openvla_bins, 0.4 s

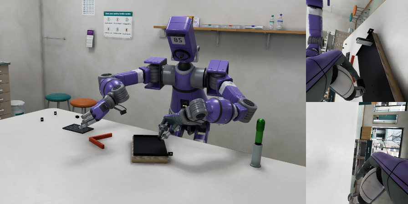R -307 100 1319, -84 52 12, 0 22 -98, 23, tips 15 21 124, 15 73 125, 6 44 74, -10 40 66. L 38 157 1383, -64 77 -3, 40 30 -87, 7, tips 16 -31 124, 16 -61 126, 7 -45 63, -10 -43 56. Base. Camera 1324, 4 -97 -23

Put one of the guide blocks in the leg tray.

128 128 128 128 128 128 61 128 128 128 128 128 128 128 128 128 128 128 128 104 154 130 117 177 173 0 128 128 128 128 128 128 128 128 128 128 128 128 128 128 128
